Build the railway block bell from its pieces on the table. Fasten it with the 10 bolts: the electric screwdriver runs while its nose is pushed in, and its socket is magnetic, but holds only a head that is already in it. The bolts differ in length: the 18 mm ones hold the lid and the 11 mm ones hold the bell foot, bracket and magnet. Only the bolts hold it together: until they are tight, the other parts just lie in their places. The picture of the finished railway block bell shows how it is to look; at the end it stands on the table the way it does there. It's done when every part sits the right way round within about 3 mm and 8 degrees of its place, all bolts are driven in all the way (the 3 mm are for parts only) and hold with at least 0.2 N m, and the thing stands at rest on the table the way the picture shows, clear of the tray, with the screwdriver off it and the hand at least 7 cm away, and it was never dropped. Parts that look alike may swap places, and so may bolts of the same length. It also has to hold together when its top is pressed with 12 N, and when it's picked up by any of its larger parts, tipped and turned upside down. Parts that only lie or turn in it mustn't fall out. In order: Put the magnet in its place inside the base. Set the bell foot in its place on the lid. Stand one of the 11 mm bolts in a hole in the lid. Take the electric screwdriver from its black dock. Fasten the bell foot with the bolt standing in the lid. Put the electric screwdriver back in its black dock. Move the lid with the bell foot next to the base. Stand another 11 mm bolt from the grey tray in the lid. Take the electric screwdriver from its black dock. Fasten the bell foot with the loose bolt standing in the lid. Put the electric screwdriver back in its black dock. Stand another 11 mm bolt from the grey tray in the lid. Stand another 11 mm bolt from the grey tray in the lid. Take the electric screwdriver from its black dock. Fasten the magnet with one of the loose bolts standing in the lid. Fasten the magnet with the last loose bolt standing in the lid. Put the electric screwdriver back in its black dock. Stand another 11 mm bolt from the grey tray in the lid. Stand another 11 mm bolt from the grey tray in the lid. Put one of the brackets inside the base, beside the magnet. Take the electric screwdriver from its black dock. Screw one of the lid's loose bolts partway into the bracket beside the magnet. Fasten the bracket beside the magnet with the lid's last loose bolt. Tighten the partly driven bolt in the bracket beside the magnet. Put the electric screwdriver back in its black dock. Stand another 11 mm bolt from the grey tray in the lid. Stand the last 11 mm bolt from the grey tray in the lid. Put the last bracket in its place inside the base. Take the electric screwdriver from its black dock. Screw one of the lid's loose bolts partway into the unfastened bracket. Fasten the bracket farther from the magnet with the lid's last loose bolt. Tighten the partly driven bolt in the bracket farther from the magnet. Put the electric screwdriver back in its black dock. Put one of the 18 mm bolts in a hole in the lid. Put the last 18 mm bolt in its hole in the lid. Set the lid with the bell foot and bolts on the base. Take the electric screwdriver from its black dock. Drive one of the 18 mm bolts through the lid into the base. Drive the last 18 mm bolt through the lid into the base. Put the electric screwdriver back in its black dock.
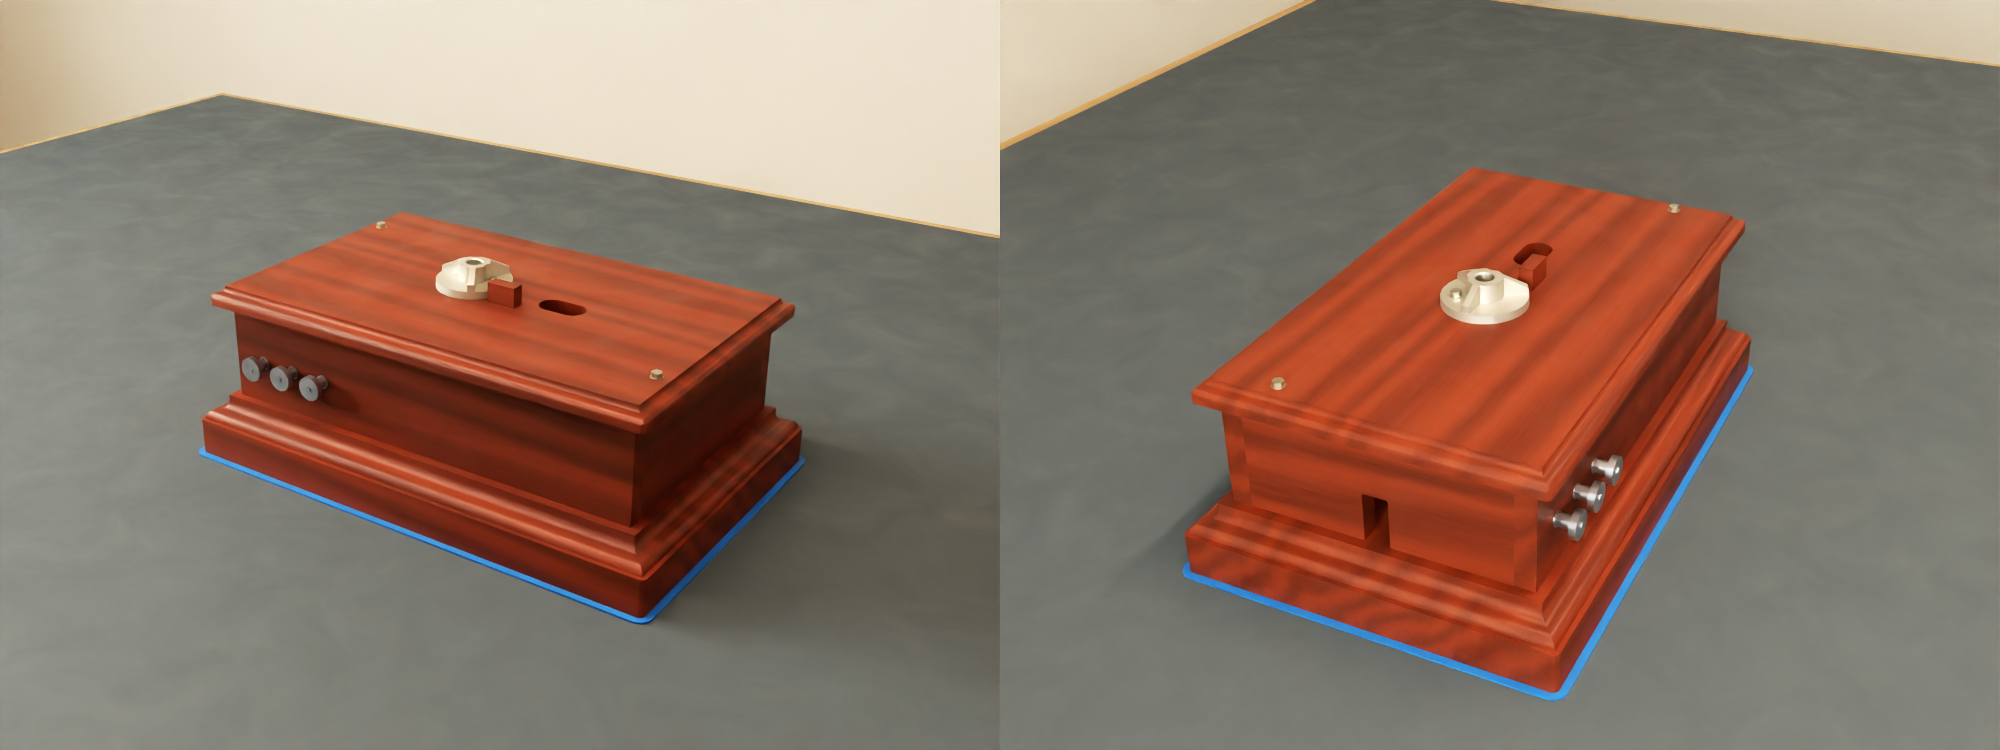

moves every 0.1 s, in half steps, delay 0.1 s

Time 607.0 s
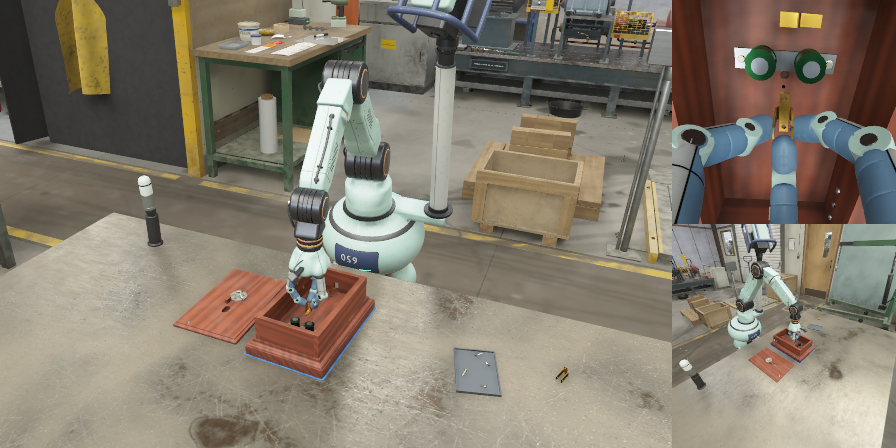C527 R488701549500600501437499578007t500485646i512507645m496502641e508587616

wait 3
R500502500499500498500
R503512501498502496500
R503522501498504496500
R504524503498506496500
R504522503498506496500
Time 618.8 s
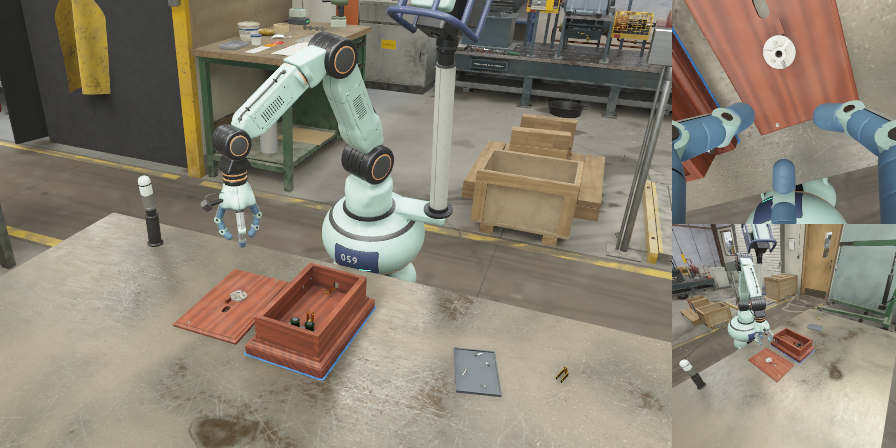C527 R438679594503600499478502598051t500466647i528517647m471517647e498576640

R426476562501518502500
R425476565501518502500t500496500i504502500m497502500
R427476564503518501500
R429476563503518501500m498502500
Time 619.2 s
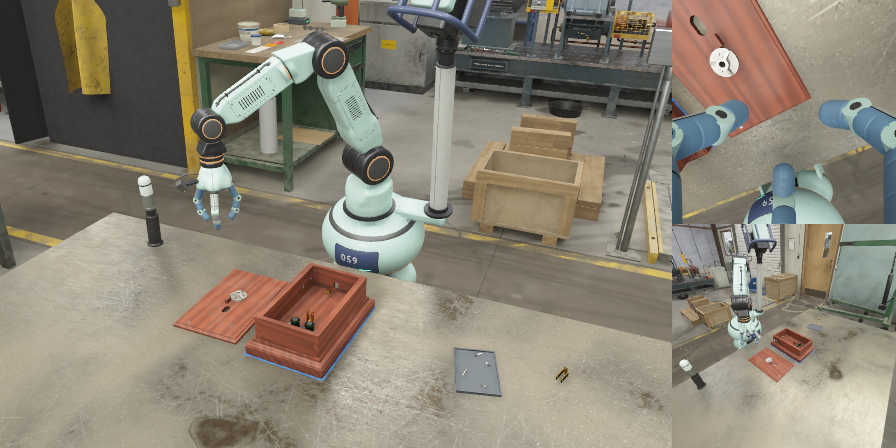C527 R422673608503600499492501600059t500462647i532519647m468519647e492577644

R429478563501518502500t500499500
R429478567501520502500
R429478567503518501500m499500500
R430478566503518501500
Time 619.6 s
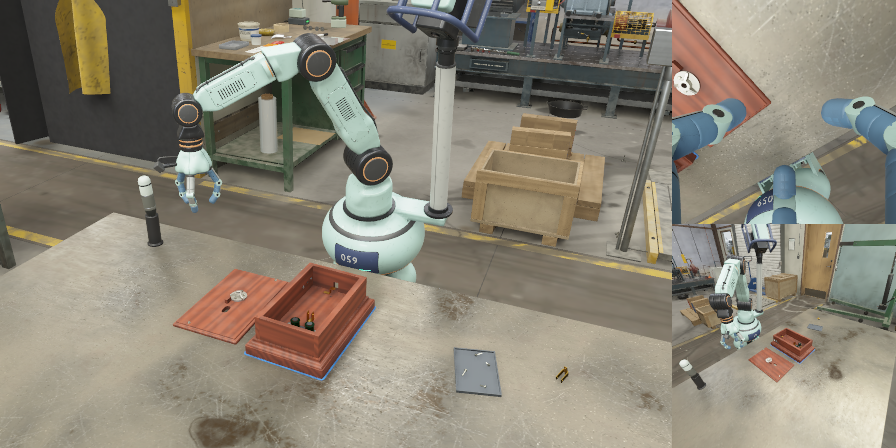C527 R404668624503600499508501600061t500461647i533519647m467520647e484579647

R431482564501518502500
R427484564501516502500
R424482563501516502500
R426478562501516502500
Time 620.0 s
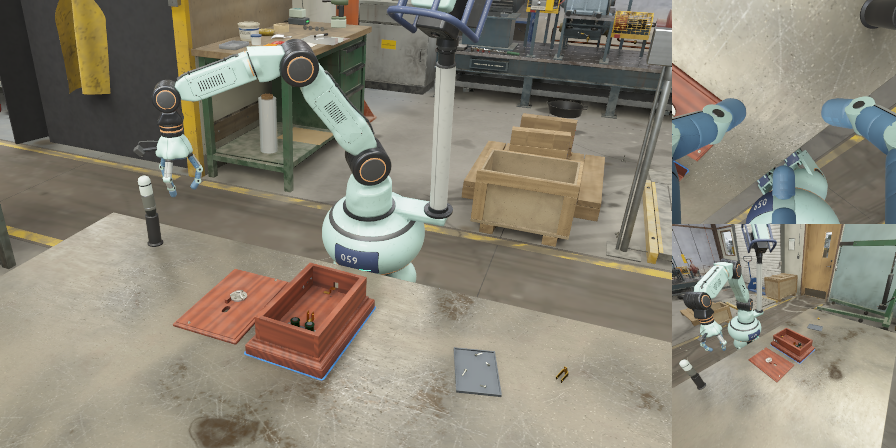C527 R388663638502600499521501598061t500461647i533519647m466519647e473585651

R429480563501516502500
R427482564503516501500
R431484559503514501500
R438488551501512502500
